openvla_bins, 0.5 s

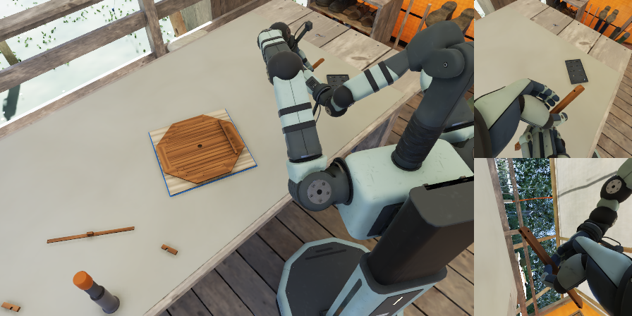R 219 -282 1216, -12 -36 93, -68 -65 -34, 3, tips 16 27 91, 15 48 91, 6 38 53, -8 36 47. L 254 -315 1204, 73 62 30, 13 30 -94, 24, tips 12 -21 104, 18 -57 105, 4 -57 105, -11 -58 102. Base. Camera 994, -4 -62 -79

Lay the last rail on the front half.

128 128 128 128 128 128 0 128 128 128 128 128 128 128 128 128 128 128 128 128 127 129 128 128 128 37 128 122 128 128 133 128 128 133 128 128 134 128 128 128 128
